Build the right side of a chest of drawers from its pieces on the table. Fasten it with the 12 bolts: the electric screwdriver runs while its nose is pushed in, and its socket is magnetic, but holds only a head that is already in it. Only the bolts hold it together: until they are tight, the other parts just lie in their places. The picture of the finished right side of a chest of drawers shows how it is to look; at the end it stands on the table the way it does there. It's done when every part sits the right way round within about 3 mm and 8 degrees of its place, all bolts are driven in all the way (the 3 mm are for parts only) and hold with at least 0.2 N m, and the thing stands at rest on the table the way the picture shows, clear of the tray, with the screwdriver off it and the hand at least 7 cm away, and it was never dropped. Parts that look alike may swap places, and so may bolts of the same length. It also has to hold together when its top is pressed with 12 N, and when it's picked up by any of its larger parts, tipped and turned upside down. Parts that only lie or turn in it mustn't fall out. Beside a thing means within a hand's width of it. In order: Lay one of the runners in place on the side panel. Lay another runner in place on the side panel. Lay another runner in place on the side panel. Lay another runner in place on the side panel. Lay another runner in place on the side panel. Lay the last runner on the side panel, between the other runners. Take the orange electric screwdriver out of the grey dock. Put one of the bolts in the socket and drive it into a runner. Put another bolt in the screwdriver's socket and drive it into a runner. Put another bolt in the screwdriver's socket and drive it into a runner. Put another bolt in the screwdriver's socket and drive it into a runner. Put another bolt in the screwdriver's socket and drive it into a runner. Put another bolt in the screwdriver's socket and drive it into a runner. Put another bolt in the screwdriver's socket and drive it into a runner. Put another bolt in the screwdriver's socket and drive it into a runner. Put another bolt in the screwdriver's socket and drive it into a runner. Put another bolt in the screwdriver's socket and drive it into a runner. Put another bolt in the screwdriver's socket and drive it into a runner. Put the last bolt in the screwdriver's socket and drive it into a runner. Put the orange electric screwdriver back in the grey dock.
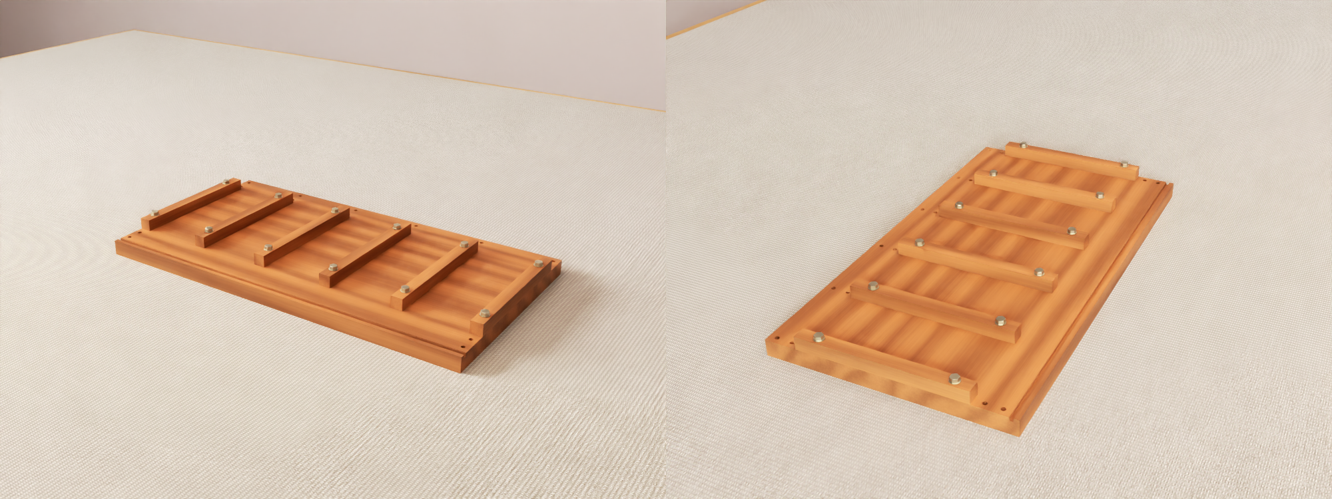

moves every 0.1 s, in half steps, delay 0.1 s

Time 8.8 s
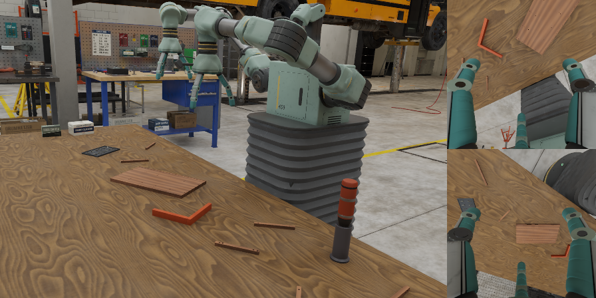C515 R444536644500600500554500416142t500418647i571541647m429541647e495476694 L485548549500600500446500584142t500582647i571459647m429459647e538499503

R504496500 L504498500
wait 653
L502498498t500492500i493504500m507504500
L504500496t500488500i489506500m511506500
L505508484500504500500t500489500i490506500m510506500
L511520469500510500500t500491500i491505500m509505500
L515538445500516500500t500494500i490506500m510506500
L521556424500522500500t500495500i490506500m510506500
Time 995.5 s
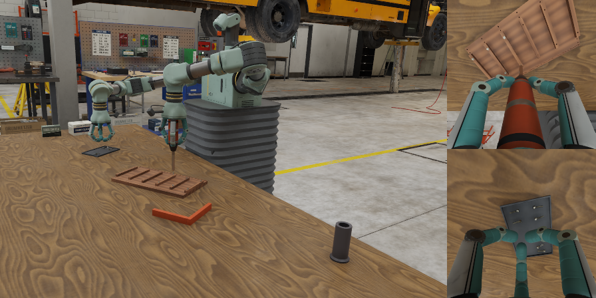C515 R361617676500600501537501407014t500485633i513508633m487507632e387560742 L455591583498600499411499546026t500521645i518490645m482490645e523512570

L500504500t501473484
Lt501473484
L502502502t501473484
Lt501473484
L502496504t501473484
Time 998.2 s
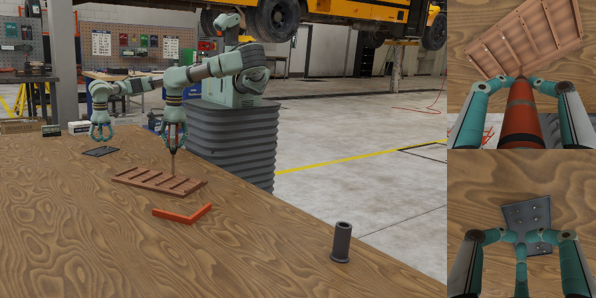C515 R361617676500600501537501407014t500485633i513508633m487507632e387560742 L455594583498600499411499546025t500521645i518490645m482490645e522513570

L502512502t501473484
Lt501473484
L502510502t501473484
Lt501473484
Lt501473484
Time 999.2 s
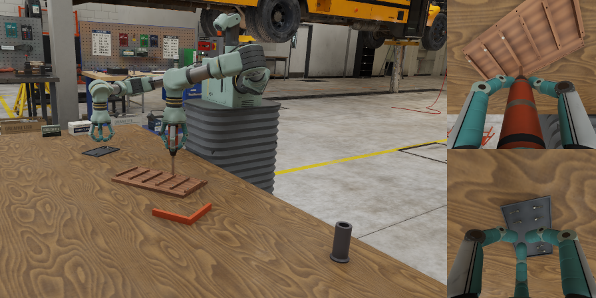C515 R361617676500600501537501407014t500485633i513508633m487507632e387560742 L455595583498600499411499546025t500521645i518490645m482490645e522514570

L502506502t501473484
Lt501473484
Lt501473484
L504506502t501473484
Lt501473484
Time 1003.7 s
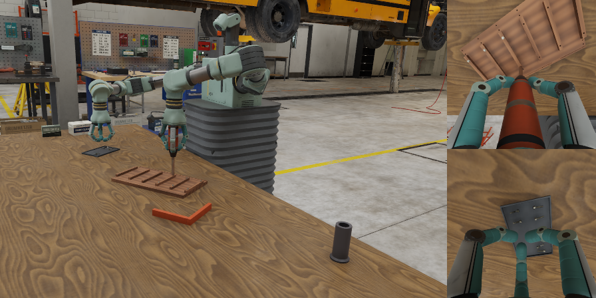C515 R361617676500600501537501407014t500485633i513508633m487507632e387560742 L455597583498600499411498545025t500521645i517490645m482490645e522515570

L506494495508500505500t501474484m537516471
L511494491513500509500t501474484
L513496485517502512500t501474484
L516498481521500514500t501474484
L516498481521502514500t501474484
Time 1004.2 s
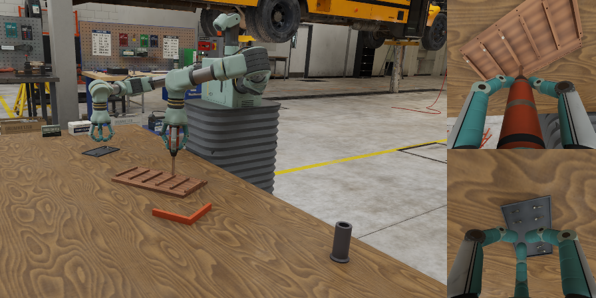C515 R361617676500600501537501407014t500485633i513508633m487507632e387560742 L456596582494600504411493545025t500521645i518490645m482490645e526516569

L518498481523500514500t501474484
L518500481523500514500t501474484
L518500479523500514500t501474484
L516500481521500514500t501474484
L516500483519500514500t501474484
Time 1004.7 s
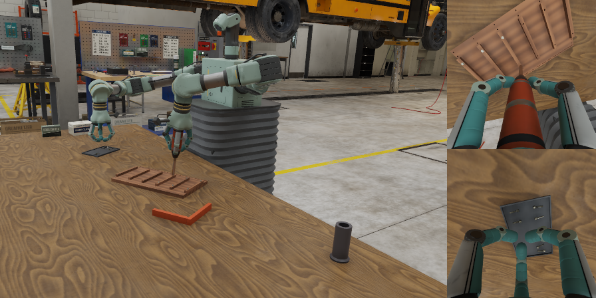C515 R361617676500600501537501407014t500485633i513508633m487507632e387560742 L459596578485597518412478543025t500521645i518490645m482490645e536522567

L513498485517500512500t501474484
L511498487515500509500t501474484
L509494491513500507500t501474484
L507488493510500505500t501474484
L506480497508500505500t501474484
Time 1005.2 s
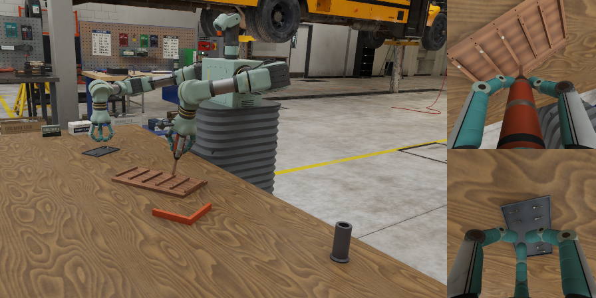C515 R361617676500600501537501407014t500485633i513508633m487507632e387560742 L461597575478593529414467540025t500521645i518490645m482490645e542527566

L504470500t501474484
L502464502t501474484
L502460504t501474484
L502464502t501474484
L500470502t501474484
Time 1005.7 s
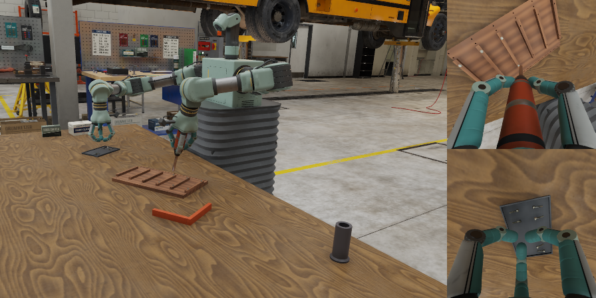C515 R361617676500600501537501407014t500485633i513508633m487507632e387560742 L461593575476591532415464539025t500521645i518490645m482490645e544526567

L500476502t501474484
Lt501474484
Lt501474484
Lt501474484
Lt501474484
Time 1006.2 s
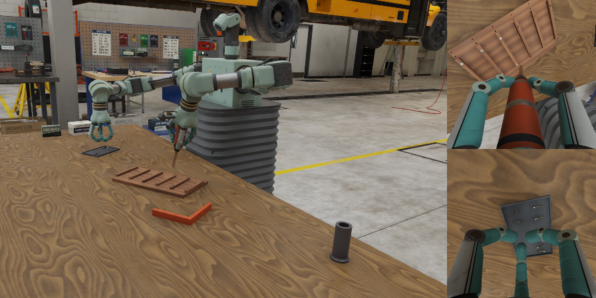C515 R361617676500600501537501407014t500485633i513508633m487507632e387560742 L461589574476591533415464538025t500521645i518490645m482490645e544525567

Lt501474484
Lt501474484
L502494504498500500500t501474484
Lt501474484
Lt501474484
Lt501474484m537517470
Lt501474484
Lt501474484
Lt501474484
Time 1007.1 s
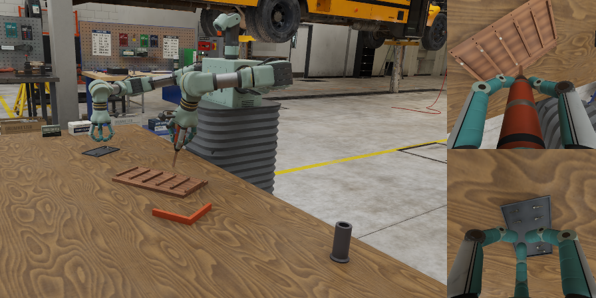C515 R361617676500600501537501407014t500485633i513508633m487507632e387560742 L461589575476592532415464539025t500521645i518490645m482490645e545525567

Lt501474484
Lt501474484
Lt501474484
Lt501474484
Lt501474484
Lt501474484
Lt501474484
Lt501474484
hold
hold
hold
hold
hold
hold
hold
hold
Li463520469
hold
hold
hold
Lm538516470
hold
hold
hold
hold
hold
hold
hold
hold
hold
hold
hold
hold
hold
hold
hold
hold
Lt501474485
Lt501474485
hold
hold
hold
hold
hold
hold
hold
hold
hold
Lt501474485
Lt501474485
Lt501474485
Lt501474485
Lt501474485
Lt501474485
Lt501474485
Lt501474485
Lt501474485
Lt501474485
Lt501474485
Lt501474485
Lt501474485
Lt501474485
Lt501474485
Lt501474485
Lt501474485
Lt501474485
Lt501474485
Lt501474485
Lt501474485
Lt501474485
Lt501474485
Lt501474485
Lt501474485
Lt501474485
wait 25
R502498504498496500500
R502498504498484500500
R501498506498468500500
R501498506500442500500
R501496508500418500500
R503496508500400500500
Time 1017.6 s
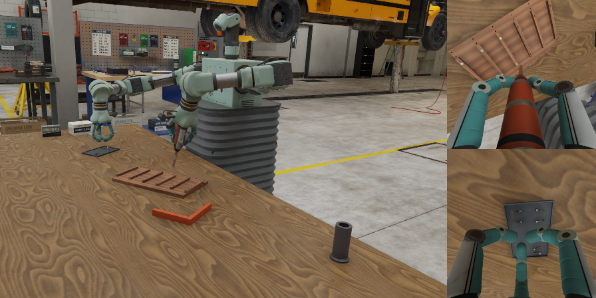C515 R361617676500600500554500416014t500485633i513508633m487507632e387559742 L461589575476592532415464539025t500521645i518490645m482489645e545525567

R503496510500388500500
R503496510500384500500
R505498510500380500500
R505496510500380500500
R505498510500378500500
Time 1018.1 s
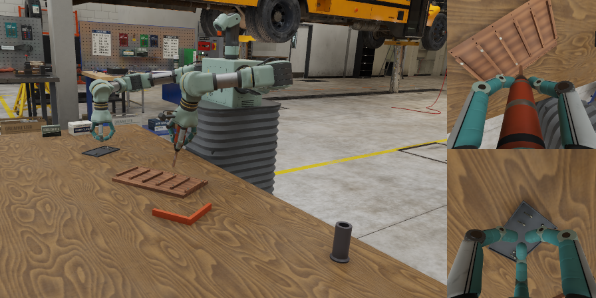C515 R361617677500600500594500467014t500485633i513508633m487507632e386555744 L461589575476592532415464539025t500521645i518490645m482489645e545525567

R505496510500380500500
R505498510500380500500
R505498510500382500500
R505498510498386500500
R505498508500400500500
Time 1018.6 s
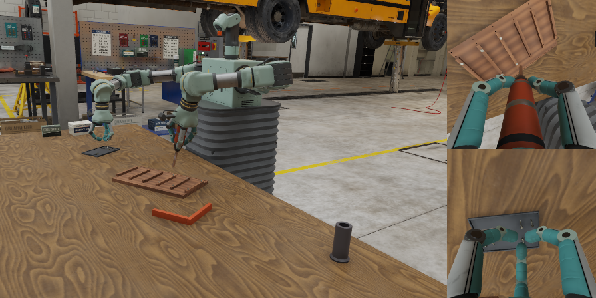C515 R362617679500600500589500546014t500485633i513508633m487507632e385550746 L461589575476592532415464539025t500521645i518490645m482489645e545525567

R503498508500420500500
R501498506500446500500
R500496504500468500500
hold
R502498504
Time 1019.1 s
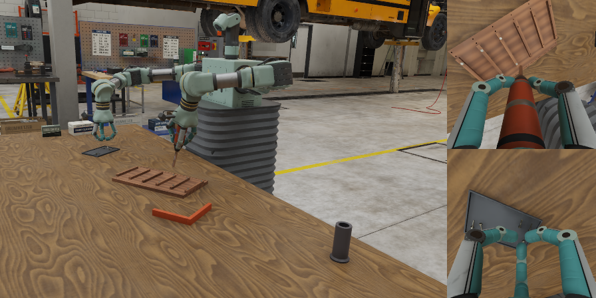C515 R363617680500600500554500584014t500485633i513508633m487507632e385547747 L461589575476592532415464539025t500521645i518490645m482489645e545525567

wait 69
Lm538516469
hold
hold
hold
hold
hold
hold
hold
Lt501475485
hold
hold
hold
hold
hold
hold
hold
hold
hold
hold
hold
hold
hold
hold
hold
hold
hold
hold
hold
hold
hold
hold
hold
hold
hold
hold
hold
hold
hold
hold
hold
hold
hold
hold
hold
hold
hold
hold
hold
hold
R504498502498496500500
R510498501498484500500
R518498498500468500500
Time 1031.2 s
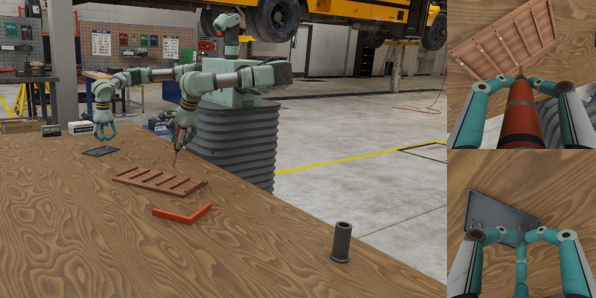C515 R363617680500600500552500585014t500485633i513508633m487507632e385547747 L461589575476592532415464539025t500521645i518490645m482489645e545525567

R529496494500444500500
R541496490500422500500
R545496490500416500500
R543498490500420500500
R531496493500440500500
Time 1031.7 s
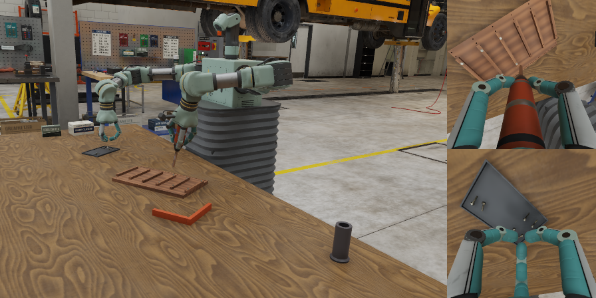C515 R369617678500600500518500598014t500485633i513508633m487507632e384546747 L461589575476592532415464539025t500521645i518490645m482489645e545525567

R520498498500462498500
hold
hold
R502496502500498500500
hold
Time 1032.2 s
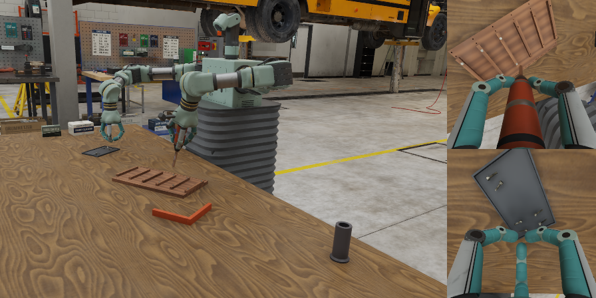C515 R373617677500600500491500600014t500485633i513508633m487507632e384544746 L461589575476592532415464539025t500521645i518490645m482489645e545525567

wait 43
Lm538517469
hold
hold
hold
hold
hold
hold
hold
hold
hold
hold
hold
hold
hold
hold
hold
hold
hold
hold
hold
hold
hold
hold
hold
hold
hold
hold
hold
R500500502
R500504502498502500500
R496514500498506500500
R490528497500510500500
R486538495500512500500
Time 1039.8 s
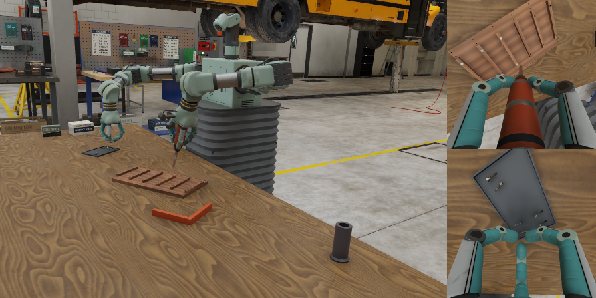C515 R372618677500600500492500600014t500485633i513508633m487507632e384545746 L461589575476592532415464539025t500521645i518490645m482490645e545525567

R487544493500512500500
R488538495
R494528497500506500500
R496516502
R500508502t500501500i500499500
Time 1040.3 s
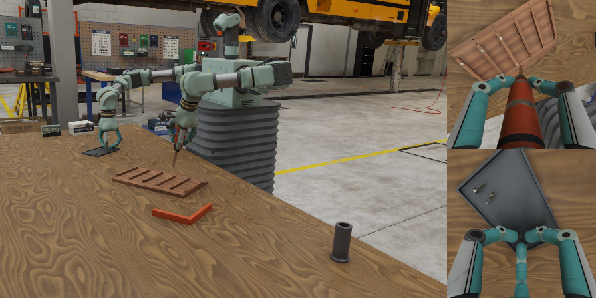C515 R370626675500600500498500600014t500485633i513508633m487507632e385550743 L461589575476592532415464539025t500521645i518490645m482490645e545525567

Rt500502499i499499499m501499499 Lt500475486
Rt500504498i496497497m504498498
R502500502t500505497i493496496m507496496
Rt500505497i493496496
Rm505497497
